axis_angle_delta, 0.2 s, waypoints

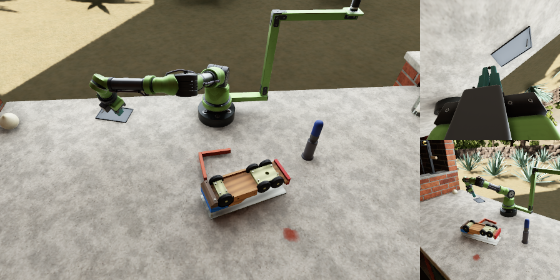R 78 -415 874, -41 4 -91, -59 -77 23, 6. Camera 1060 -115 1685, -70 6 -71, 7 100 1

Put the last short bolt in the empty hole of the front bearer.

position: 4.6 2.6 0.9; rotation: -0.39 -0.53 -0.75 9.9; gripper: 0.0
